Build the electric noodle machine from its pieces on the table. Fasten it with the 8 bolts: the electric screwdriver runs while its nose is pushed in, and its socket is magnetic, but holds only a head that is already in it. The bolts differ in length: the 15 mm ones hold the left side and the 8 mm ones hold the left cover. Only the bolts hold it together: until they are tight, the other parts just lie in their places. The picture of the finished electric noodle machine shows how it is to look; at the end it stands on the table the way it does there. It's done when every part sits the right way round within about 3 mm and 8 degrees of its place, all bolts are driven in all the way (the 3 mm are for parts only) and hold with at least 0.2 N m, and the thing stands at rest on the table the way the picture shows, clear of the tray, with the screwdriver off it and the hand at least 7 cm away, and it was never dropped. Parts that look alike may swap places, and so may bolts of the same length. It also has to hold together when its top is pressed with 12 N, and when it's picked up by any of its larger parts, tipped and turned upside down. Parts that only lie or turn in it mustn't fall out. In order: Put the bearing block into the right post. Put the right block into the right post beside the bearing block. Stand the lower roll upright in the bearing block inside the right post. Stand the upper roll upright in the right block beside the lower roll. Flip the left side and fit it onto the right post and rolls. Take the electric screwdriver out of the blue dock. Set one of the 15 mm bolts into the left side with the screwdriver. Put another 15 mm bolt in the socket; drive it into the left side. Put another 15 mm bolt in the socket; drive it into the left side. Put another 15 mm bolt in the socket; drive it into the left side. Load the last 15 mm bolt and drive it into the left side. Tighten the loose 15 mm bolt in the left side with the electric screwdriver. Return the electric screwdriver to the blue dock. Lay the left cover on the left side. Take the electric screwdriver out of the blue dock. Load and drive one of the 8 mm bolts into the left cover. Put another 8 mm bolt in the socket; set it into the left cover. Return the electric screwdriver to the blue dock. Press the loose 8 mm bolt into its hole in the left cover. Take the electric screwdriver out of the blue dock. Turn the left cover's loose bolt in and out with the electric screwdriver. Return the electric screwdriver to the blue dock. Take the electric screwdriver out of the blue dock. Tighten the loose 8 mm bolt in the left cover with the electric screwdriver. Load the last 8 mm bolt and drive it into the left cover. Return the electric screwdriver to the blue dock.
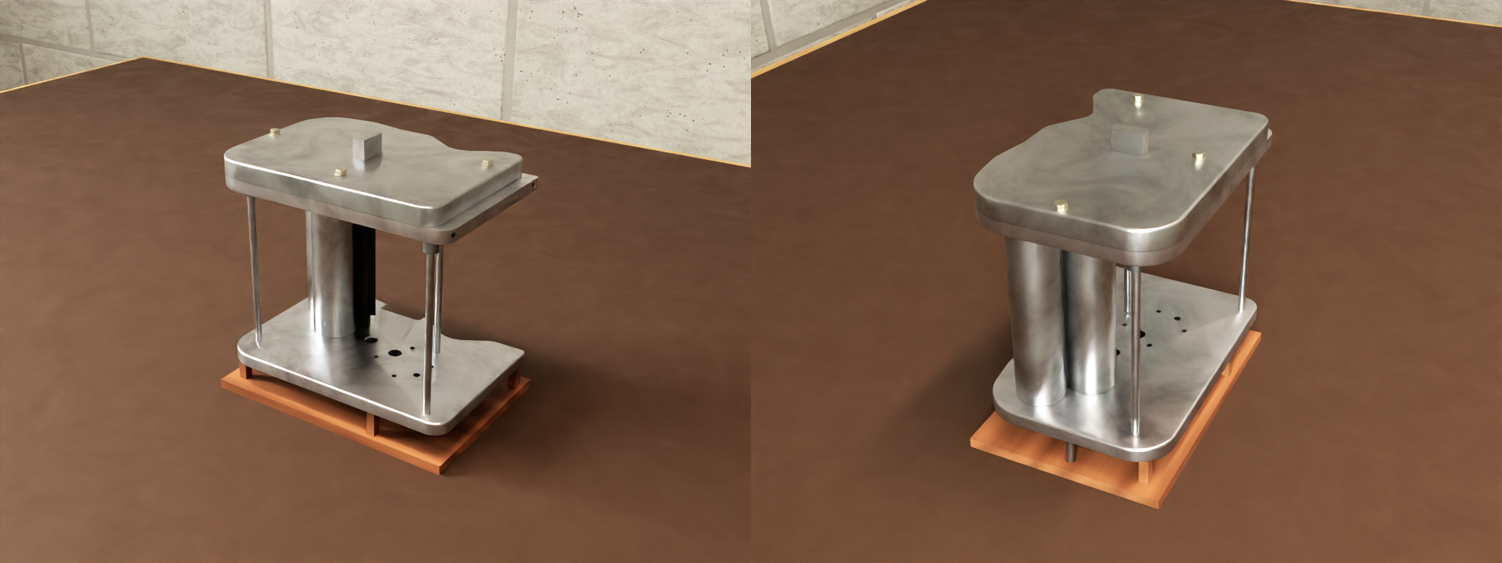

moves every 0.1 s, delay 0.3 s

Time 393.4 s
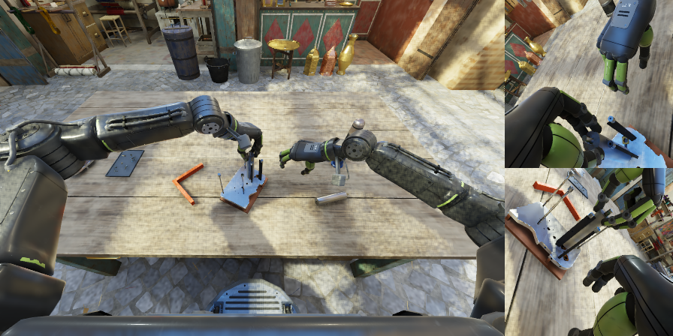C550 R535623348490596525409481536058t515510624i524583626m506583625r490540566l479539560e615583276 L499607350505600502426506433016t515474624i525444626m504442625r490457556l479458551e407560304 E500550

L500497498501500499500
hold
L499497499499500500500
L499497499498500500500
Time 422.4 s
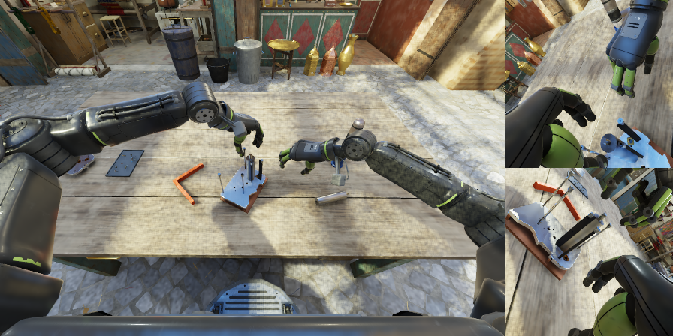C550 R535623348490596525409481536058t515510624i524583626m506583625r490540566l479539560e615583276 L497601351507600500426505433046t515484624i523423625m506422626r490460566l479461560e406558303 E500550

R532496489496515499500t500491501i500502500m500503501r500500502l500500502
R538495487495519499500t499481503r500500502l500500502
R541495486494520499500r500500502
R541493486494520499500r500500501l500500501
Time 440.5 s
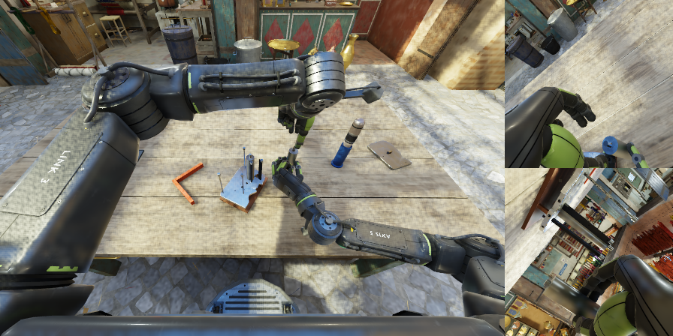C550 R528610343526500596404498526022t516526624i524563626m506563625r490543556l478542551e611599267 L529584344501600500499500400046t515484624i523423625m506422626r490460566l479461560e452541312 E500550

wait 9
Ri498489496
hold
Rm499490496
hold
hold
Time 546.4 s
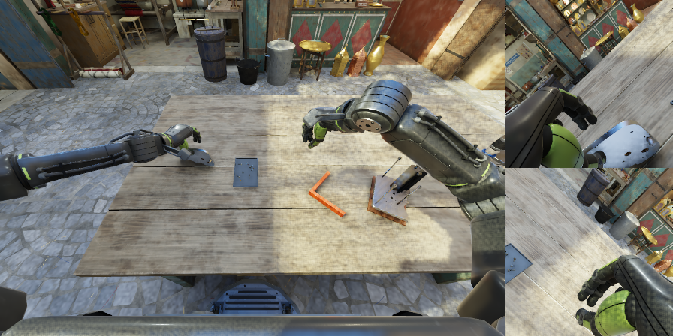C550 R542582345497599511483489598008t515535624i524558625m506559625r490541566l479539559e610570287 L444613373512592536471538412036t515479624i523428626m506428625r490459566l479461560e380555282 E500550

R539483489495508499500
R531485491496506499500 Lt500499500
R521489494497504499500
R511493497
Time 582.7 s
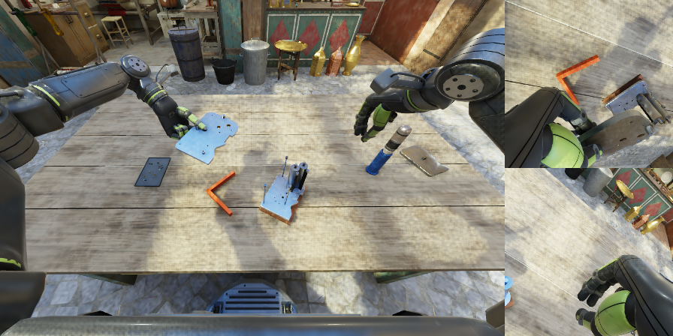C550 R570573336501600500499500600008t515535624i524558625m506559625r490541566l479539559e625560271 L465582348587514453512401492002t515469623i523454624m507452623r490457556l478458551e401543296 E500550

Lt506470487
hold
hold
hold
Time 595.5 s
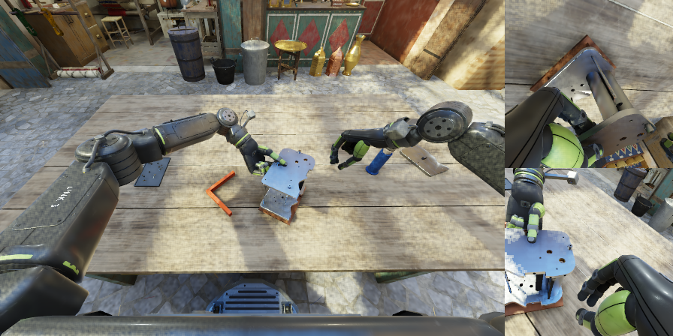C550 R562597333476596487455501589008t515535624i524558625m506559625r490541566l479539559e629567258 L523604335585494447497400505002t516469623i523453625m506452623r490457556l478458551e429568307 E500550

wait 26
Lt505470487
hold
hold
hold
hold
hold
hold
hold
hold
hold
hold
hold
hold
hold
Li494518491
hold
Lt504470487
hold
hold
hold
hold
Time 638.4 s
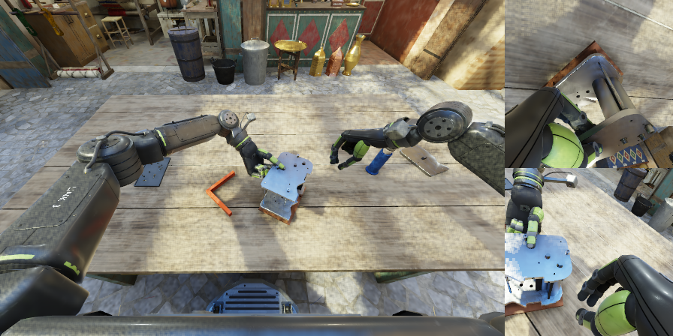C550 R562597333476596487455501589008t515535624i524558625m506559625r490541566l479539559e629567258 L522608334585500447502400504000t516467624i524455624m506454624r490457556l479458551e429568307 E500550

Lt499511500i501482501m500482501r500503503l500502504
Lt499511500m500485501r500502506l500501504
Lt499504500i500488500r500502506l500501505
Lt500496501r500500506l500501504
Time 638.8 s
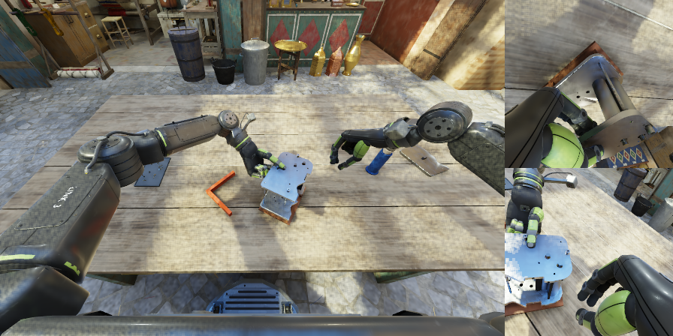C550 R562597333476596487455501589008t515535624i524558625m506559625r490541566l479539559e629567258 L522609335585499447502400504006t516471624i524451625m506449624r490457556l479458551e429568307 E500550

Lt500493501m501499501r500500504l500501504
L499498499t500494500
hold
L499497499
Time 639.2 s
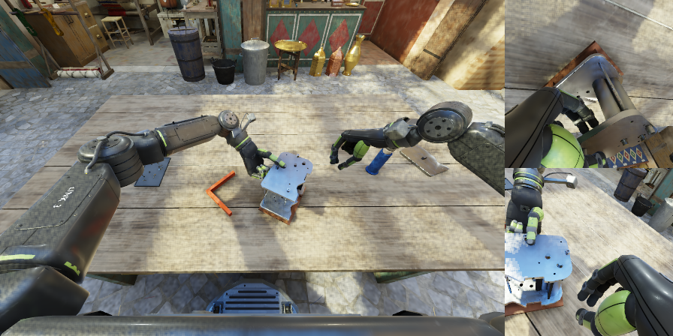C550 R562597333476596487455501589008t515535624i524558625m506559625r490541566l479539559e629567258 L522609334585499447502400504030t515479624i524434625m506434625r490460563l479460557e429568307 E500550

L498496500
L497496501
L494496502
L491496504
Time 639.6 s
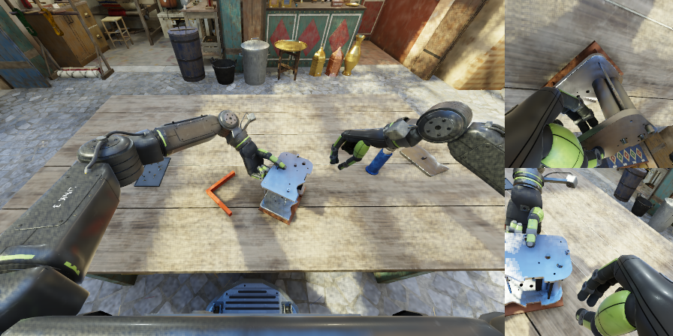C550 R562597333476596487455501589008t515535624i524558625m506559625r490541566l479539559e629567258 L522608334585499447502400504024t515473624i524434625m507433625r490460565l479461560e429568307 E500550

L487497507
L484498510
L480498512
L476495512
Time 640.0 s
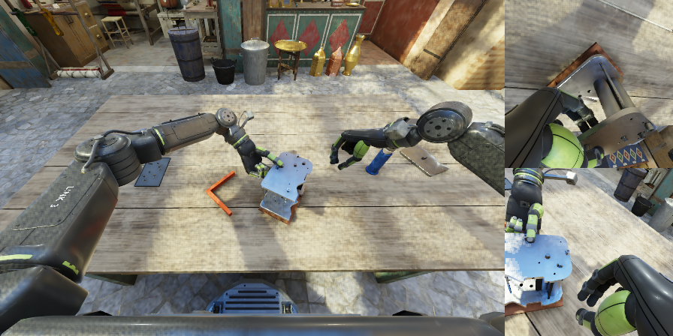C550 R562597333476596487455501589008t515535624i524558625m506559625r490541566l479539559e629567258 L520607336585499447502400504024t515473624i524434625m507433625r490460565l479461560e428568307 E500550

L472491511e492492500
L469485509
L467480506501501500500
L465478503504503501500
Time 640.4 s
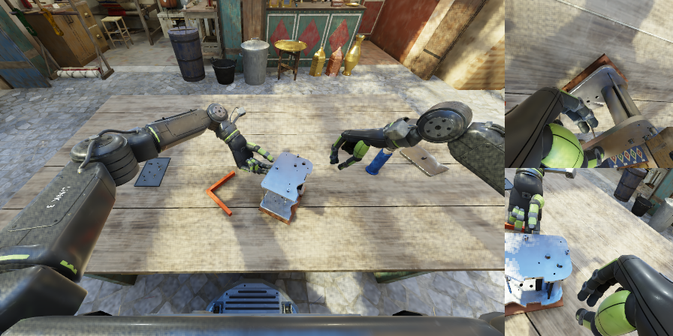C550 R562597333476596487455501589008t515535624i524558625m506559625r490541566l479539559e629567258 L512606341585499447502400505024t515473624i524434625m507433625r490460566l479461560e426567307 E500550

L466479502508506502500
L468480502512509502500
L471483500516512503500
L473485499519514504500e488479496
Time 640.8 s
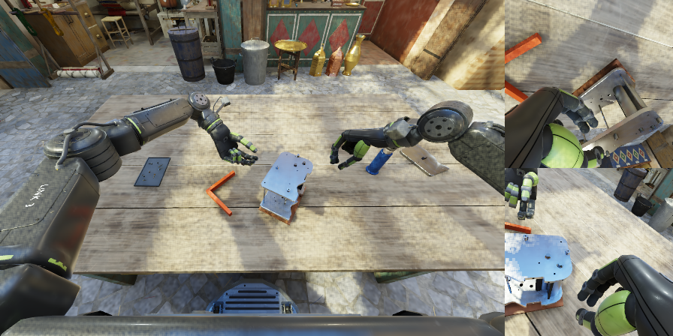C550 R562596333476596487455501589008t515535624i524558625m506559625r490541566l479539559e629567258 L498599344584501446503400502024t515473624i524434625m507433625r490460566l479461560e419562305 E500550

L474486498520515504500
L473485497521515504500
L473484496521515504500
L472485495522515505500
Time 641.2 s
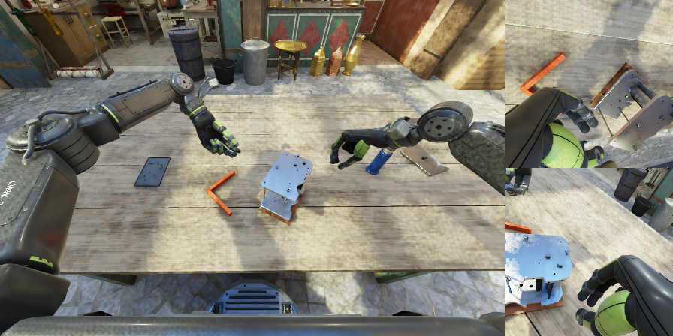C550 R562597333476596487455501589008t515535624i524558625m506559625r490541566l479539559e629567258 L486592344574518435506402479024t515473624i524434625m507433625r490460566l479461560e413554304 E500550

L473486495522516505500
L474486496521516504500
L474486496521515504500e480486485
L473486496521515504500
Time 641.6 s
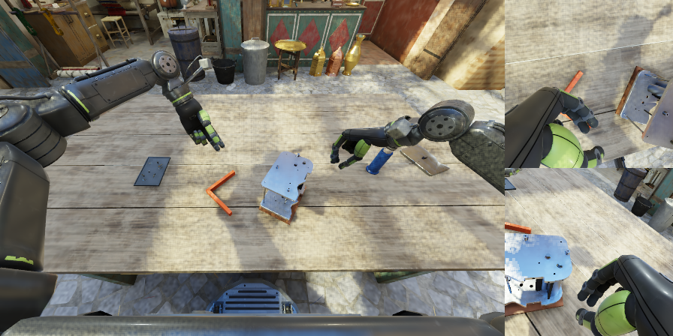C550 R562596333476596487455501589008t515535624i524558625m506559625r490541566l479539559e629567258 L474587343556545430504414449024t515473624i524434625m507433625r490460566l479461560e405546299 E500550

L473487495521516505500
L476489495521516505500
L481489495521515504500
L486492495521515504500
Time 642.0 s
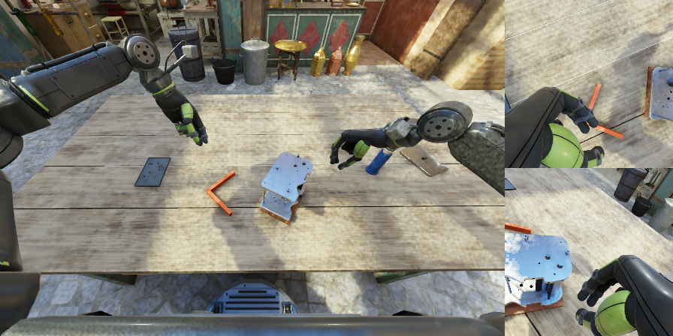C550 R562597333476596487455501589008t515535624i524558625m506559625r490541566l479539559e629567258 L462583342537569438495435424024t515473624i524434625m507433625r490460566l479461560e396541292 E500550

L491494495521515504500
L495496495521515504500
L497497495521515504500e486500482
L498498495521515504500
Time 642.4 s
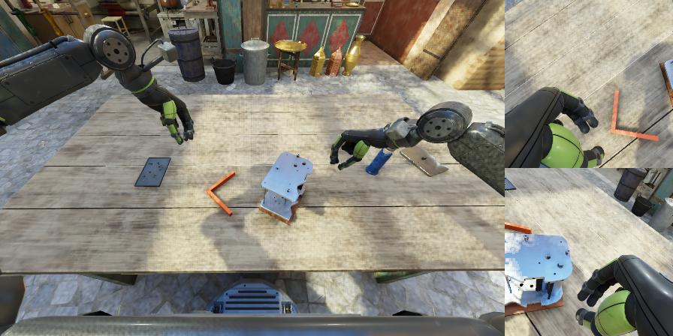C550 R562597333476596487455501589008t515535624i524558625m506559625r490541566l479539559e630567258 L453580341519588456479460411024t515473624i524434625m507433625r490460566l479461560e388540284 E500550

L498498496518513504500
L499498497515510503500
L499499498510507502500
L500499498506505501500
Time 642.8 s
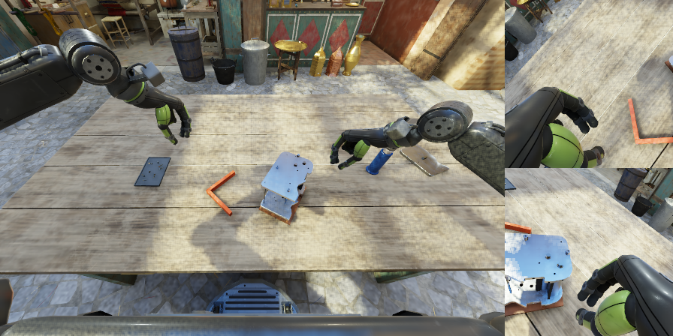C550 R562596333476596487455501589008t515535624i524558625m506559625r490541566l479539559e630567258 L451579340505598483460487409024t515473624i524434625m507433625r490460566l479461560e382540276 E500550

hold
hold
hold
hold
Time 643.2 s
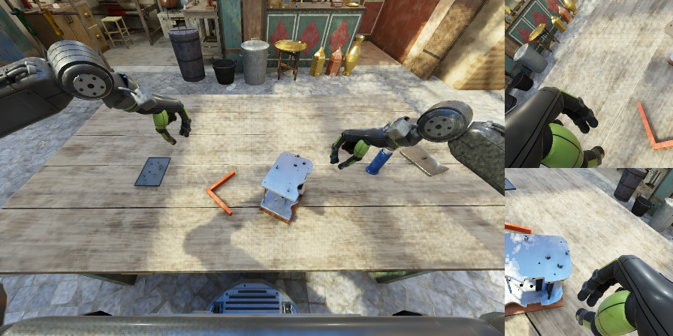C550 R562596333476596487455501589008t515535624i524558625m506559625r490541566l479539559e630567259 L450579340501600499450500413024t515473624i524434625m507433625r490460566l479461560e379542273 E500550

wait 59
R500496499
R500492500
R500487500
R500484499
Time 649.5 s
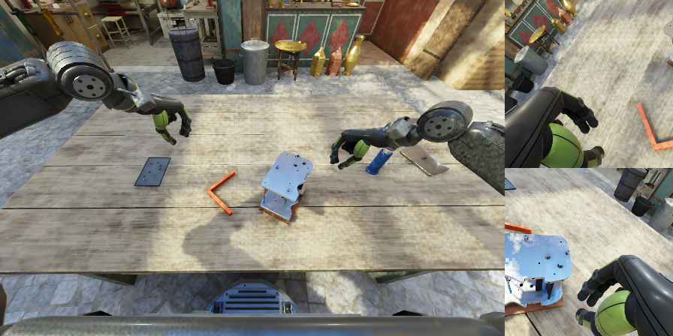C550 R562596333476596487455501589008t515535624i524558625m506559625r490541566l479539559e630567259 L450579340501600500450500414024t515473624i524434625m507433625r490460566l479461560e379542272 E500550

R500484499
R499487498
R499492498
hold
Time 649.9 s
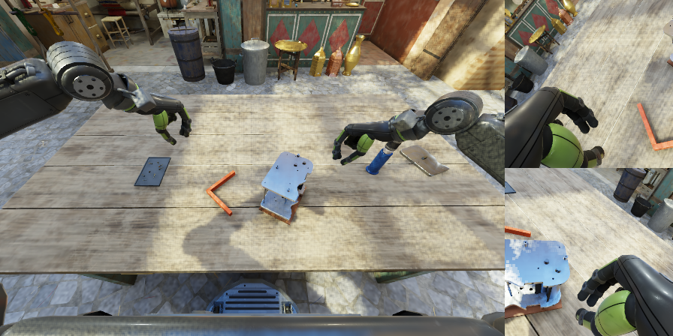C550 R562591333476596487455501589008t515535624i524558625m506559625r490541566l479539559e629566260 L450579340501600500450500414024t515473624i524434625m507433625r490460566l479461560e379542272 E500550

R499499499
hold
hold
hold
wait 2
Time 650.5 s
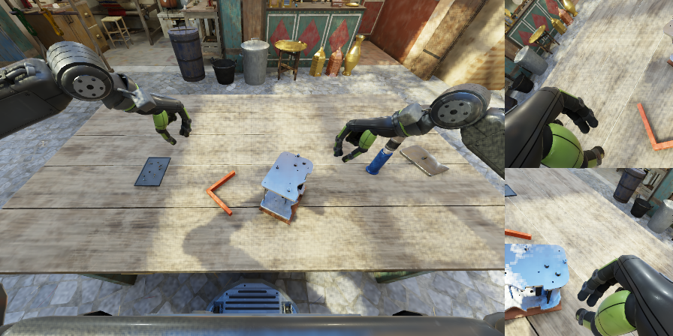C550 R562589333476596487455501589008t515535624i524558625m506559625r490541566l479539559e629566260 L450579340501600500450500414024t515473624i524434625m507433625r490460566l479461560e379542272 E500550

R500499499
B500505500
B500518500
B500533500
B500543500
B500545500
B500538500
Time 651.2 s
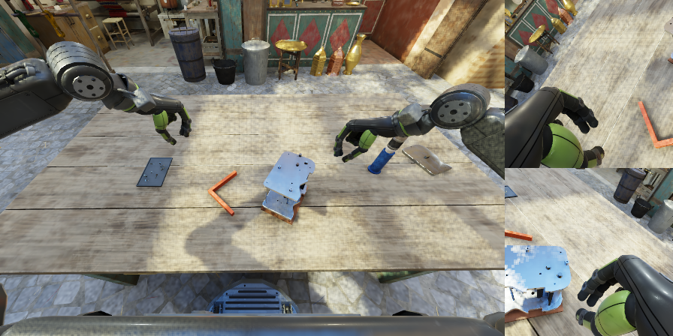C550 R559588338475596487455501589008t515535624i524558625m506559625r490541566l479539559e626564265 L447577346500600500449499414024t515473624i524434625m507433625r490460566l479461560e376541278 E500550

B500523500
hold
hold
hold
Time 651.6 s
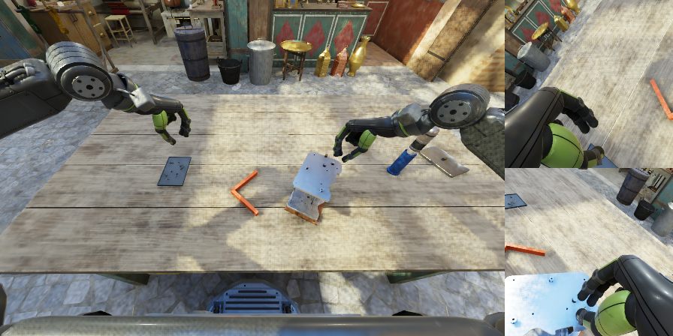C550 R561586334476596487456501590008t515535624i524558625m506559625r490541566l479539559e629563260 L449577342502600499449500414024t515473624i524434625m507433625r490460566l479461560e379540275 E500550

hold
hold
hold
hold
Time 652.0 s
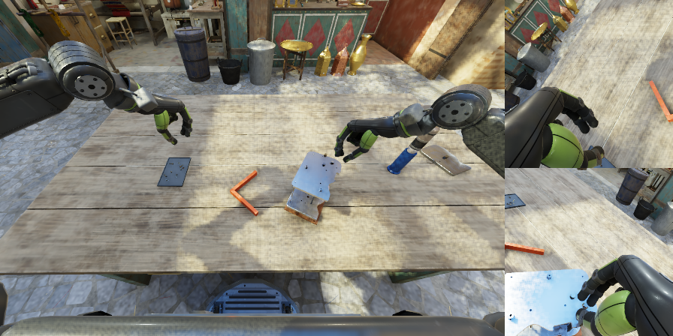C550 R566587335475596487456501590008t515535624i524558625m506559625r490541566l479539559e631564261 L455577343500600500449500414024t515473624i524434625m507433625r490460566l479461560e381540277 E500550

hold
hold
hold
hold
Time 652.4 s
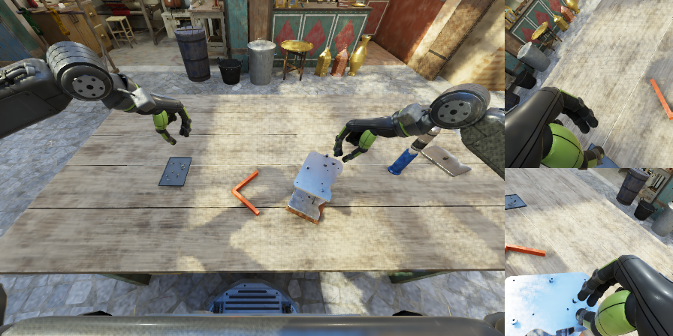C550 R563586334476596487456501590008t515535624i524558625m506559625r490541566l479539559e630563260 L452576342501600499449500414024t515473624i524434625m507433625r490460566l479461560e380540275 E500550

hold
hold
hold
hold
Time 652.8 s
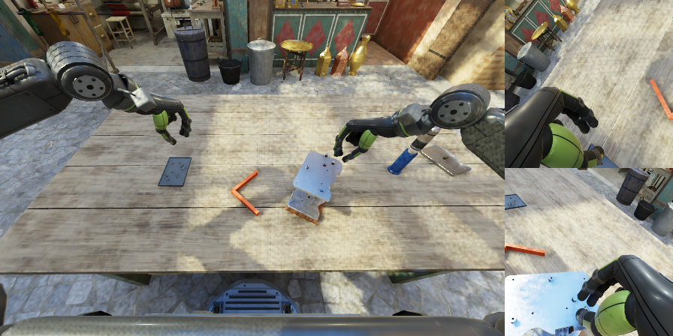C550 R566587335476596487456501590008t515535624i524558625m506559625r490541566l479539559e632564262 L454577343501600500449500414024t515473624i524434625m507433625r490460566l479461560e382540276 E500550

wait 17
Rt500497501i500505502m500501501r500500501
Rt499484503i501519504m500512503r500498510l500499503
Rt500468502i500535502m499528503r499505533l501498521
Rt500461498i499538497m498540500r498536553l497518544
Rt501468496i497528495r498563544l492552543
Ri497514496m498519497r499560521l492559523
Rm499510498r500529502l495543500
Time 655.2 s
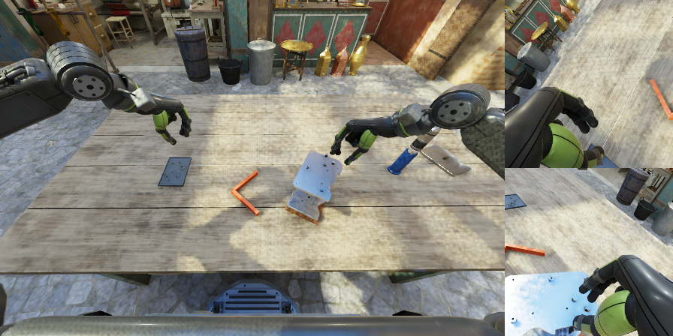C550 R566587335476596487456501590039t514520627i524577629m506571628r490538579l480537566e632564262 L454577343501600500449500414024t515473624i524434625m507433625r490460566l479461560e382540276 E500550

Rr500512498l500520494
Rl500510495
Rt500499500l500506497
hold
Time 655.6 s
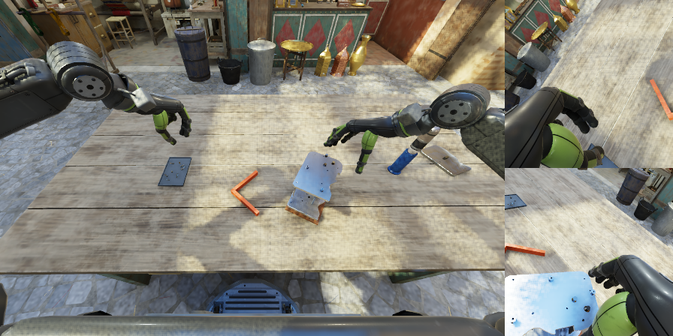C550 R566587335476596487456501590096t515489623i521603625m504604626r488602623l472594607e632564262 L454577343501600500449500414024t515473624i524434625m507433625r490460566l479461560e382540276 E500550

hold
hold
R501498499t500509502i500494501m500493500r500493500l501495503
R505497501502499498500t500514502i500488501m500488500r500488500l501491505
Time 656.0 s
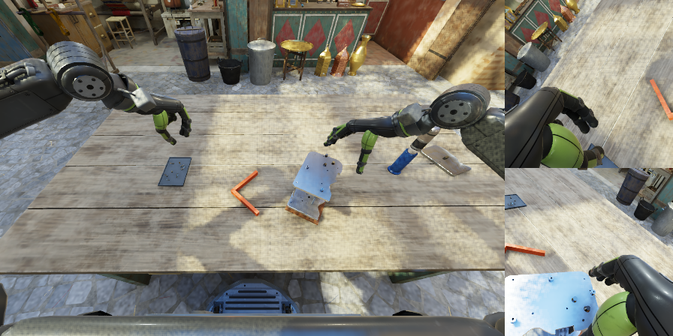C550 R566587335476596487456501590096t515488623i521604625m504607626r488606622l471604602e632564262 L454577343501600500449500414024t515473624i524434625m507433625r490460566l479461560e382540276 E500550

R511494503504498496500t500514501i500490500m500489500r500489500
R520490506507497493500i500495499m500489500r500489500l500491504
R528486510509496490500i500494499m500490500r500496500l500492503
R534483513512495487500i500497500m500495500r500496500l500496502
R537482515513494486500t500502498i500497500m500497500r500496500l500497501
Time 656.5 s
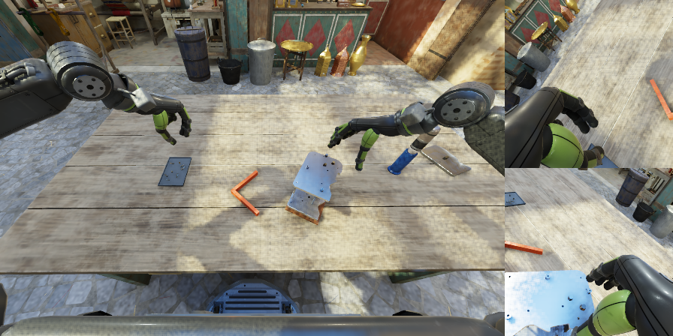C550 R568586336478597489454500589080t515499625i521592627m504596626r488596622l472597606e633563261 L454577343501600500449500414024t515473624i524434625m507433625r490460566l479461560e382540276 E500550

R537481515513493485500t499500500i500499500m500497500
R537481515514493485500t500513500i500491499m500494499
R537481515514493485500t501524499i500485499m500492499
R539482515514494485500t501525497i500486499
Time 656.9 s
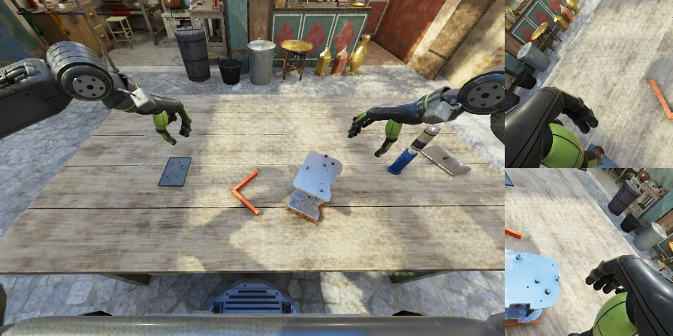C550 R583580342496600504447494585069t515504625i521588626m504588626r488589622l472590609e634560259 L454577343501600500449500414024t515473624i524434625m507433625r490460566l479461560e382540276 E500550

R540485514514494485500t500492499i500507500m500504500
R542489513514494484500
R541496514514493484500t499482501
R540502515514493485500
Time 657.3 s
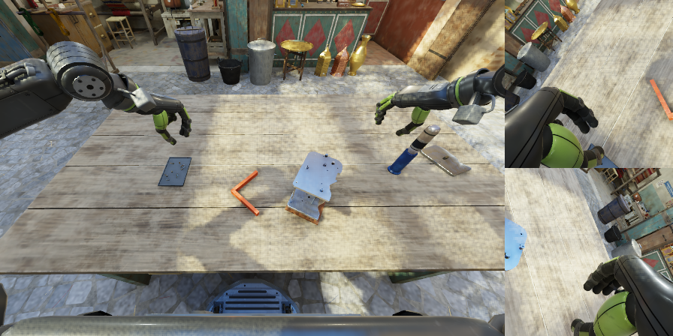C550 R600572350516596525437490577037t516525624i521574625m504580625r488587622l473587610e635558257 L454577343501600500449500414024t515473624i524434625m507433625r490460566l479461560e382540276 E500550

R540508516514493485500
R540511517515493484500
R539513516515493484500
R539514515514493484500
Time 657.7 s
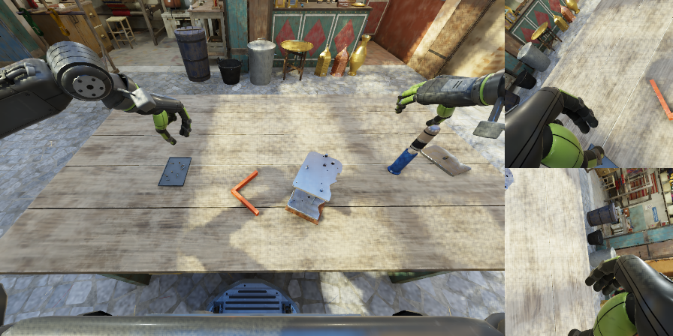C550 R619570357533583546428491569063t515508624i521586625m504586625r488587622l473587610e636557252 L454577343501600500449500414024t515473624i524434625m507433625r490460566l479461560e382540276 E500550

R540514515514493484500
R540513515514493485500
R537512514513494486500e498511506
R530511511511496488500
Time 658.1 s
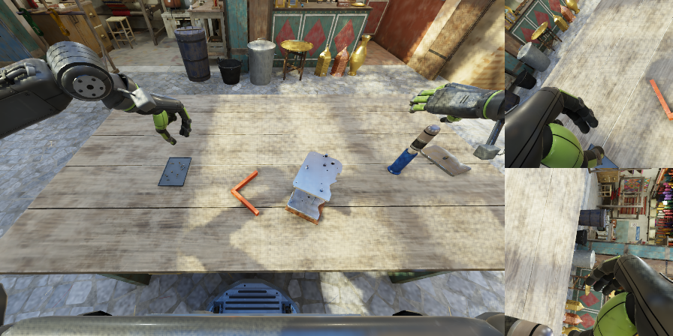C550 R636575366544562565420495559064t515508624i521586625m504586625r488587622l473587610e637557248 L454577343501600500449500414024t515473624i524434625m507433625r490460566l479461560e382540276 E500550

R521506507508497490500
R513503504505498494500
R505500501503499497500
R500499500
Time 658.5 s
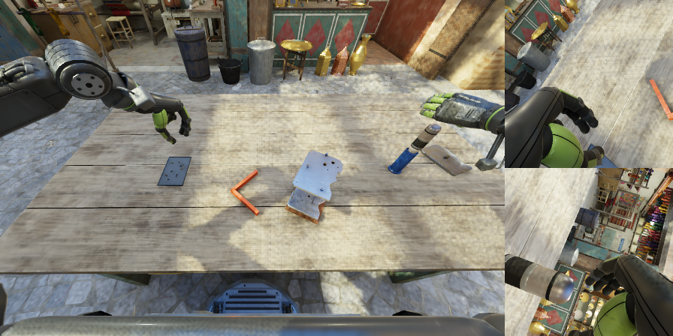C550 R648580370548540578414500552064t515508624i521586625m504586625r488587622l473587610e632562247 L450577340501600499449500414024t515473624i524434625m507433625r490460566l479461560e378541273 E500550

hold
hold
hold
hold
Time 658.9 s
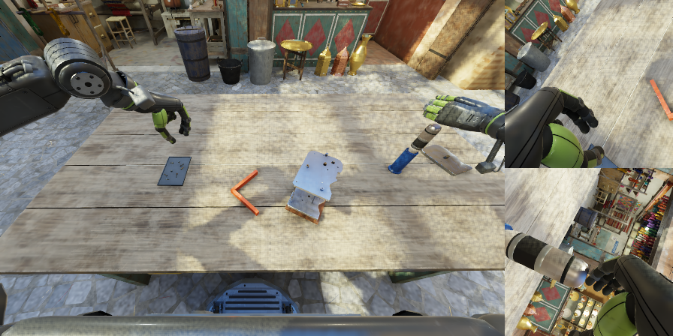C550 R652581371548533581413503550064t515508624i521586625m504586625r488587622l473587610e631564249 L450577340501600500449500414024t515473624i524434625m507433625r490460566l479461560e378541273 E500550

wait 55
R499499499
R498502499
R498506499
R496512500
R494518500
R492523499
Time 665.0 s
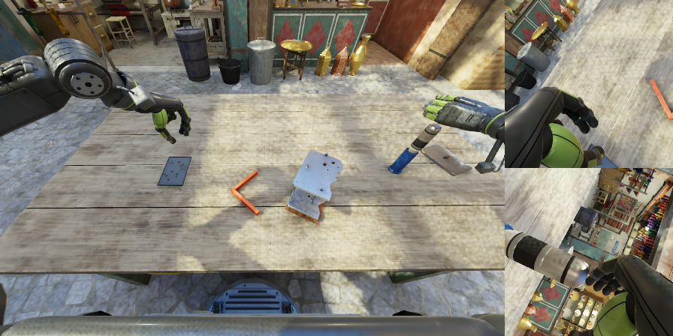C550 R652582371548533581414503550064t515508624i521586625m504586625r488587622l473587610e631564249 L450577340501600500449500414024t515473624i524434625m507433625r490460566l479461560e378541273 E500550

R492525499499500499500
R493523500
R495520500
R498517499
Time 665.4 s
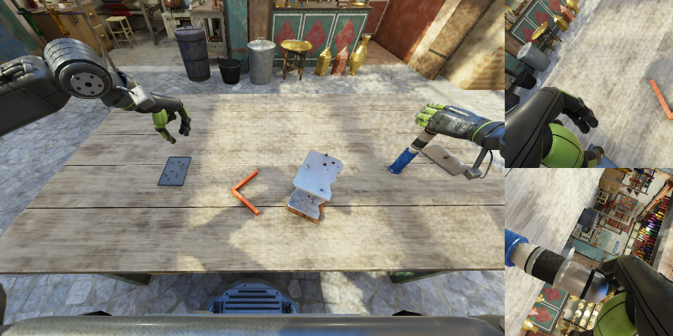C550 R650590371548533581414503550064t515508624i521586625m504586625r488587622l473587610e631567249 L450577340501600500449500414024t515473624i524434625m507433625r490460566l479461560e378541273 E500550

R500514498
R500513497
R500512498
R500510499
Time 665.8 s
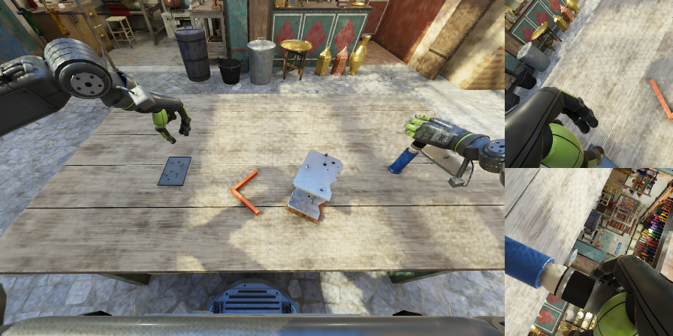C550 R648599372548534581414504550064t515508624i521586625m504586625r488587622l473587610e630572249 L450577340501600499449500414024t515473624i524434625m507433625r490460566l479461560e378541273 E500550

R499509500
R499507499
R499504499
R499501499
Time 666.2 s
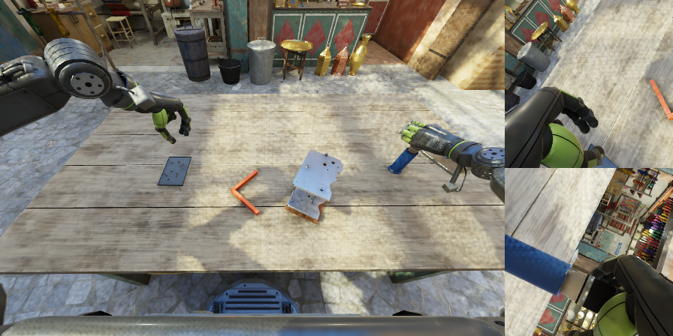C550 R649605371548534581414504550064t515508624i521586625m504586625r488587622l473587610e628576249 L450577340501600500449500414024t515473624i524434625m507433625r490460566l479461560e378541273 E500550

hold
hold
Rt500506500i500494500m500495500r500496500l500499499
Rl500499499
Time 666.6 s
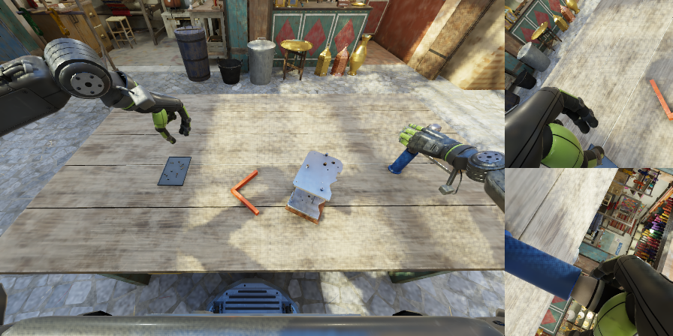C550 R649608371548534581414504550064t515508624i521586625m504586625r488587622l473587610e628578250 L450577340501600500449500414024t515473624i524434625m507433625r490460566l479461560e378541273 E500550

Rt500506500i500494500r500495500l500499499
Rt500505500i500495500m500495500r500495500l499502499
Ri500495500r500495500l499503498
Rt500504500i500495500m500496500r500495500l499503498
Rt500504500i500495500m500496500r500495500l499508498
